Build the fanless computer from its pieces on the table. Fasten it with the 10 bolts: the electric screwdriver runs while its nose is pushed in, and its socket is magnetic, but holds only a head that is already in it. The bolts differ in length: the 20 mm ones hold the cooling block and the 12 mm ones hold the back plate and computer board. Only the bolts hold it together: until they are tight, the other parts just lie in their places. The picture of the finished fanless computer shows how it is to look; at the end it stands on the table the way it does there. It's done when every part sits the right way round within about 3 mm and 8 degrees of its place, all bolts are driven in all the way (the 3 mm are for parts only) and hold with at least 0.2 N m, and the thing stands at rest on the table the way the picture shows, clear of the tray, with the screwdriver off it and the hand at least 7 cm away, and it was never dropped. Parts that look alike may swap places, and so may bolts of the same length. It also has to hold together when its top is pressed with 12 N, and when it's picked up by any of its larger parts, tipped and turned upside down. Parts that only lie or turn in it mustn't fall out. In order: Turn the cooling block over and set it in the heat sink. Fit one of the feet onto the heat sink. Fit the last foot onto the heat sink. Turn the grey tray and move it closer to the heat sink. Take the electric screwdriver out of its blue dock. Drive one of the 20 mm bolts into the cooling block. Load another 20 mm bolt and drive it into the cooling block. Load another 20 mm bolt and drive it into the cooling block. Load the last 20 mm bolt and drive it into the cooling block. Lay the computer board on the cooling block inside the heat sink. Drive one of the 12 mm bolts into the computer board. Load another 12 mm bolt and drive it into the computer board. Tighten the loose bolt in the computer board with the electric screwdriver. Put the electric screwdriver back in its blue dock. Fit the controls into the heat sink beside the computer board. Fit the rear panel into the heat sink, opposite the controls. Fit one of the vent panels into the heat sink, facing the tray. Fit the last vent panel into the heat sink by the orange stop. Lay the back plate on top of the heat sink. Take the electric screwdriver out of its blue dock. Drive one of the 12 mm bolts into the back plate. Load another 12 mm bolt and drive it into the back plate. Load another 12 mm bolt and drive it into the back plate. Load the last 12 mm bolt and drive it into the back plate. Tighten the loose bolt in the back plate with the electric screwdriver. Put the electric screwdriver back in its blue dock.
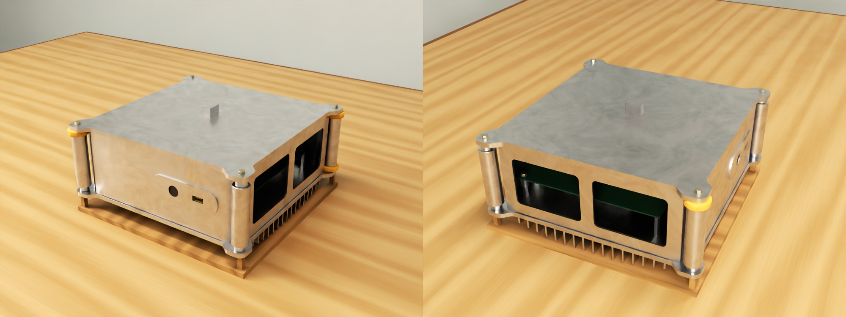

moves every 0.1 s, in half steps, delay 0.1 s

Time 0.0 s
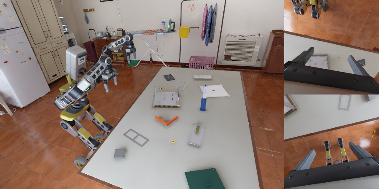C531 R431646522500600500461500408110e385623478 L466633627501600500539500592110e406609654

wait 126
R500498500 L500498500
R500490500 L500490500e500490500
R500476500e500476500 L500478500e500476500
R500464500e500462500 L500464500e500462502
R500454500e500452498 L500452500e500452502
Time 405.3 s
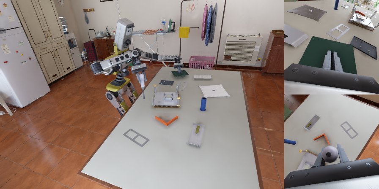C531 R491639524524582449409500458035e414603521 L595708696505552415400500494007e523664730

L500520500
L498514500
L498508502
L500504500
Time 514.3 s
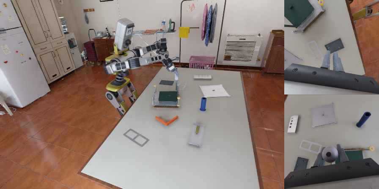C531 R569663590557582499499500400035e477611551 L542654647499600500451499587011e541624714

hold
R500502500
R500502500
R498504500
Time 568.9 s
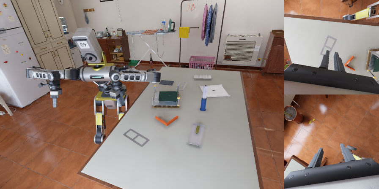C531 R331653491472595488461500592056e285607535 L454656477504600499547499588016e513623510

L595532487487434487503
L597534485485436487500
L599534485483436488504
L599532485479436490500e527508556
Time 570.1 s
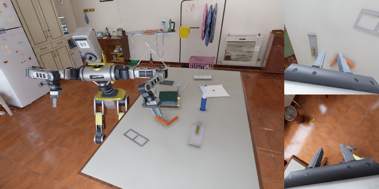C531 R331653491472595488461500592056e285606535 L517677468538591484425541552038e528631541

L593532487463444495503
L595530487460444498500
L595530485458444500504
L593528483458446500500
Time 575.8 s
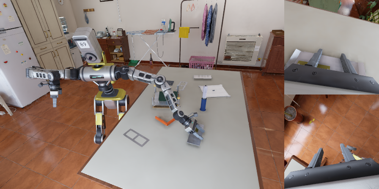C531 R331653491472595488461500592056e285606535 L587716456572561467458500409060e524643530

L461502518
L461506518
L461504518
L460504520
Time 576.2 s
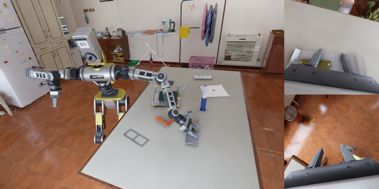C531 R331653491472595488461500592056e285606535 L579716460572561467458501409060e526640535

L463502517
L469502515
L481502510
L490504505500500502500
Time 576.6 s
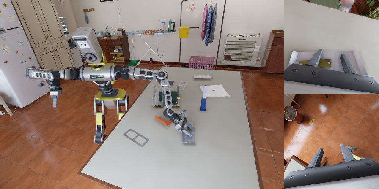C531 R331653491472595488461500592056e285606535 L571716463572561467458501409060e527638538

hold
hold
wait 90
L500502500
L502492500
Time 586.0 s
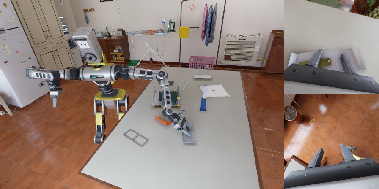C531 R331653491472595488461500592056e285606535 L570716464572561467457501410060e527638539

L504476498
L510454497501496506500
L514440499503490516500
L516450502507478530500
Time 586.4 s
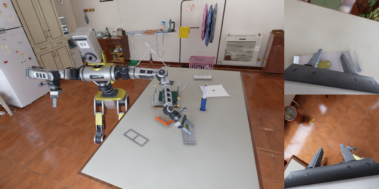C531 R331653491472595488461500592056e285606535 L571709464570564469459500409060e528636541

L516470504510468543500
L513484505512466545500
L507488505512468541500
L502492504509474531500
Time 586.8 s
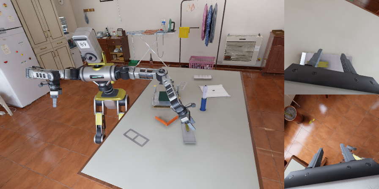C531 R331653491472595488461500592056e285606535 L574703465552584488481498402060e528635539

L502494502506482520500
L500498502505492510500
L500500502
hold
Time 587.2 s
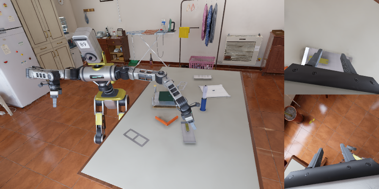C531 R331653491472595488461500592056e285606535 L574702465541591497492500400060e526636533

hold
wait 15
L504506500
L514518497
L522530496500502500500
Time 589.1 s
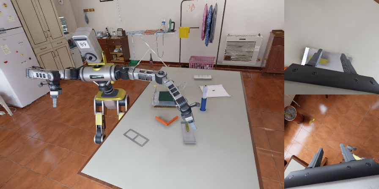C531 R331653491472595488461500592056e285606535 L575702465542591497492500400060e526637532

L526536498
L524534498500502500500
L516532497500502500500
L510528497e493506485
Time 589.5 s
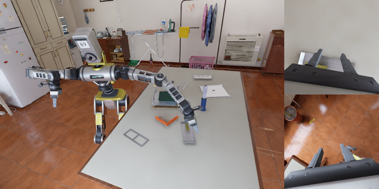C531 R331653491472595488461500592056e285606535 L580709465541591497491500400060e523640527

Re500500500 L504524500
L502518502e495506494
L500518502
L500518504
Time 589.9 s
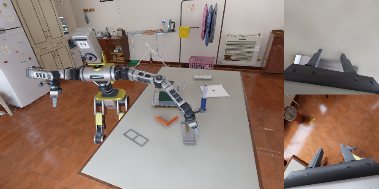C531 R331652491472595488461500592056e285606535 L581714464541591496490500400060e522641524

L500510500
L500508500
L500508500
L494506501
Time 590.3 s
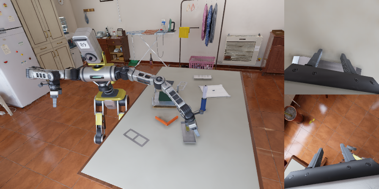C531 R331653491472595488461500592056e285607535 L581717465541591496490500400060e521643524

L482502502
L468502503
L460500502
L462500504
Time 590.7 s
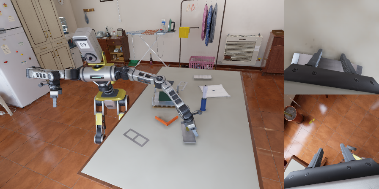C531 R332653491472595488461500592056e285607535 L578718465542591496490500400060e523642526

L470500503
L482500504
L492502503
hold
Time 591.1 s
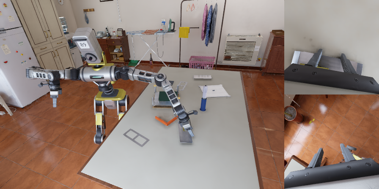C531 R331653491472595488461500592056e285607535 L571718466542591496490500400060e524640530

hold
hold
hold
hold
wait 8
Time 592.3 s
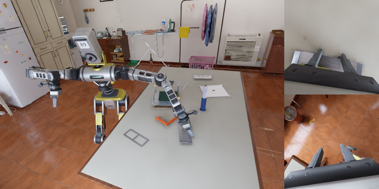C531 R331653491472595488461500592056e285607535 L571718466542591496490500400060e524640530

hold
hold
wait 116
L500498500
L504482500
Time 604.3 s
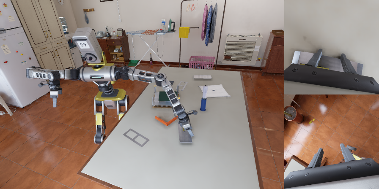C531 R331653491472595488461500592056e285607535 L571718466542591496490500400060e524640530

L506464497500504500504
L502444500506516503500
L496436502515532509507
L488450503521548514500
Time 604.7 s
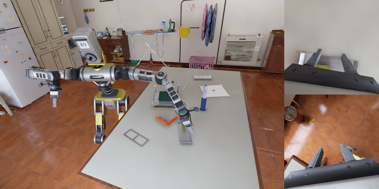C531 R331653491472595488461500592056e285607535 L572709466539592496482503402071e525638532

L480470502526560516506
L478480504526568516500
L476480504522570518506
L476478506520570518500
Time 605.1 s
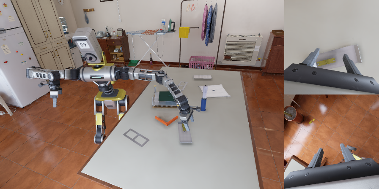C531 R331653491472595488461500592056e285607535 L567702467527596497439515422083e526636534

L476476506518570518507
L476476506516572519500
L476478504512572519505
L476480504508566517500
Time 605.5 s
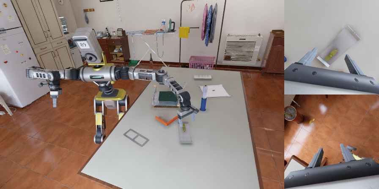C531 R331653491472595488461500592056e285607535 L562697468511599499407510466095e526635534

L478482504505560516500
L486486505505546512500
L490490503503528510500
L496496500501514506500
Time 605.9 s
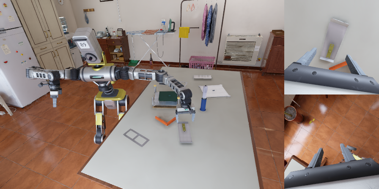C531 R331653491472595488461500592056e285607535 L558693469501600500400501504095e526634533

L498500500500504502505
hold
L500500500
L502500500500500498497
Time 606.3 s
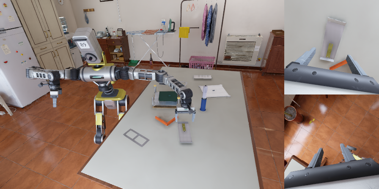C531 R331653491472595488461500592056e285607535 L558693469499600500400499508100e526634533

hold
hold
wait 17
L500506500
L500522500
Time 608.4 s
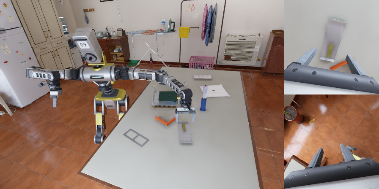C531 R331653491472595488461500592056e285607535 L558693469500600500400500508097e526634533

L500536500
L502544502500502500500
L502548502
L502548500500502500500
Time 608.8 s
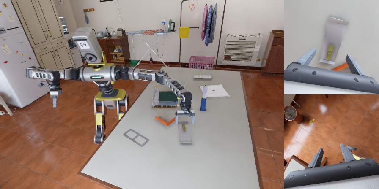C531 R331653491472595488461500592056e285607535 L558699469500600500400500508097e526636532

L502544500500502500500
L500536502
L500530502e497502492
L502526502
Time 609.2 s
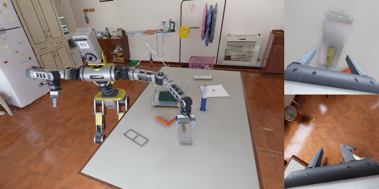C531 R331653491472595488461500592056e285607535 L558709469500600500400500509097e525638530

L502524500
L500524500
L500522498
L500520498
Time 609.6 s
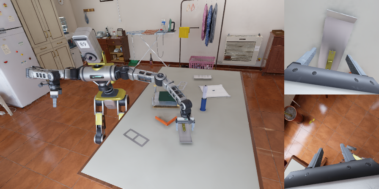C531 R331653491472595488461500592056e285606535 L559714469500600500400500509097e524639529

L500516500
L500510500
L500508500
L500508500
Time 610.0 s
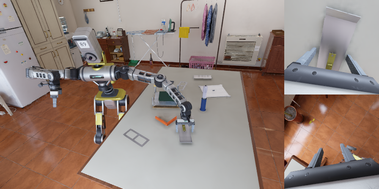C531 R331653491472595488461500592056e285606535 L559718469500600500400500509097e523641527

L500506500
hold
hold
hold
hold
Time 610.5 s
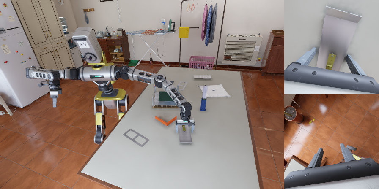C531 R331653491472595488461500592056e285606535 L559719469500600500400500509097e523641527

L500502500500502502500
hold
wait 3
L498502498500500500473
hold
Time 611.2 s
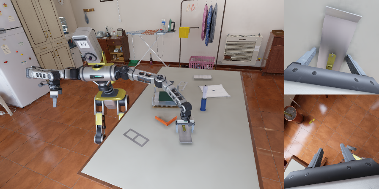C531 R331653491472595488461500592056e285606535 L559719469500600500400500510097e523641527

L500502500500500502500
L500502500
hold
hold
hold
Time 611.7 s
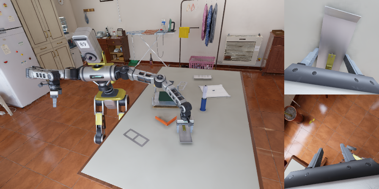C531 R331653491472595488461500592056e285606535 L559719469500600500400500510082e523641527

L500492500
L500480502
L502468502
L502464500
L502470500
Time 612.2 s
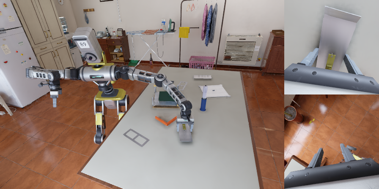C531 R331653491472595488461500592056e285606535 L559715469499600500400499510082e524640528

L500480500
L500490500
hold
L500498500
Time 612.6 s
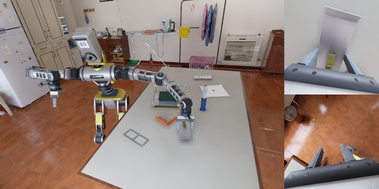C531 R331653491472595488461500592056e285606535 L559711469499600500400499510082e524638529

hold
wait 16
L496494500
L486470501
L470448503
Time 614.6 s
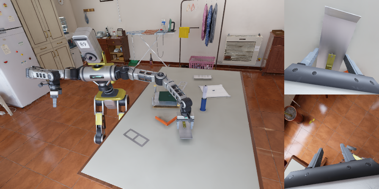C531 R332653491472595488461500592056e285606535 L558709469499600500401499510082e524638530

L440450506
L414462506
L402468507
L400470507
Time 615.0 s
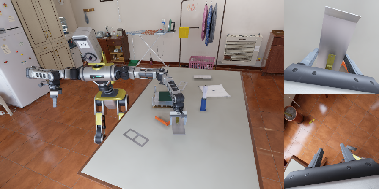C531 R331653491472595488461500592056e285606535 L544700470500600500401500510082e528634538

L400472507
L400472509
L401472511
L402472509
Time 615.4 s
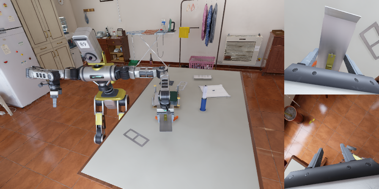C531 R331653491472595488461500592056e285606535 L523693472500600500400500510082e529632543

L402472507
L400472507
L400470509
L402468509
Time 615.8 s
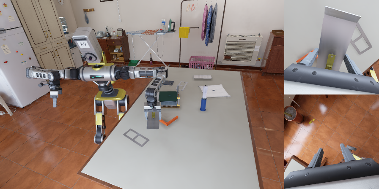C531 R331653491472595488461500592056e285606535 L502687474500600501400500510082e528632541

L404470507
L404472507e485500451
L402472509
L398474509
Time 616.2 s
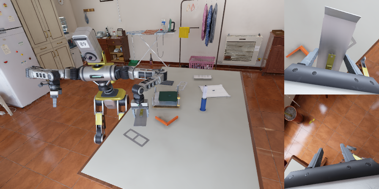C531 R331653491472595488461500592056e285606535 L481681476500600501400500510082e526633533

L398474509e468500433
Re500506500 L400472509
L404474507e457494430
L416478506
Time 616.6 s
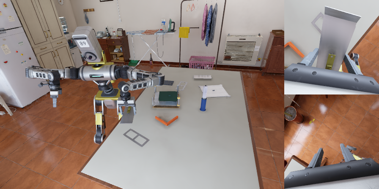C531 R331653491472595488461500592056e285605534 L462676477500600500401500510082e519633519

L438480504
L462492504
L484494501
L496498500
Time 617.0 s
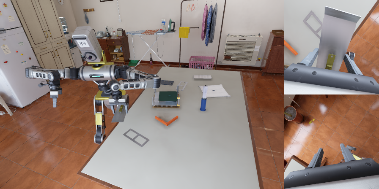C531 R331653491472595488461500592056e285606534 L448672478501600501401500510082e512632508

hold
hold
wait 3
B496500500
B487500500
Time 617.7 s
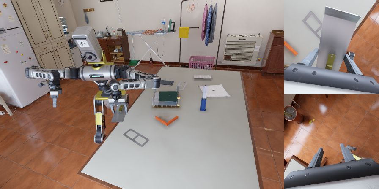C531 R331653491472595488461500592056e285605534 L448672478500600501401500510082e511632508

B475500500
B463500500
B453500500
B445500500
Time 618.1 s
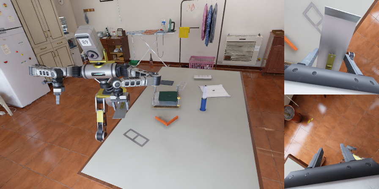C531 R333653503472595489461500592056e286606544 L449672490500600501401500510082e513632517

B439500500
B435500500
B434500499
B435500499
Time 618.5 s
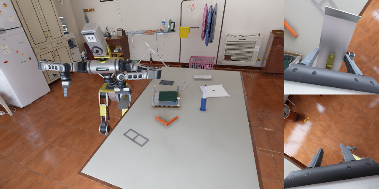C531 R336653530472595488461500592056e289606569 L453672517500600501401500510082e516632543

B439500500
B444500500
B452500500
B461500500
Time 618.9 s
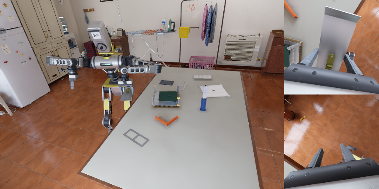C531 R339653556472595488461500592056e292605596 L456672543500600500401500510082e519632569

B471500500
B483500500
B494500501
R501502494 L502500498 B500500505
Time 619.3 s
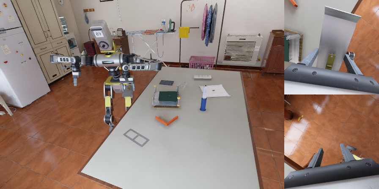C531 R341652567472595488461500592056e294605610 L457672554500600500401500510082e521632583

R507502491500498500500 L508500501500498500500 B501500512
R515500491500494500500 L517498508500496500500 B500500521
R521498486500494500500 L523500512500494500500 B500500529
R523498484500494500500 L525500514500492500500 B499500537
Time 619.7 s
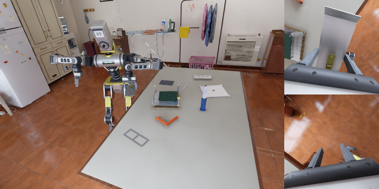C531 R347653561473595486454500589056e297605604 L464672556500600501400500504082e524632588

R523500484500492500500 L523500514500492500500 B499500544
R523500488500492500500 L521498514500494500500 B500500550
R521500490500494500500 L519500514500494500500 B500500556
R521500490500494500500 L517500512502494500500 B500500562
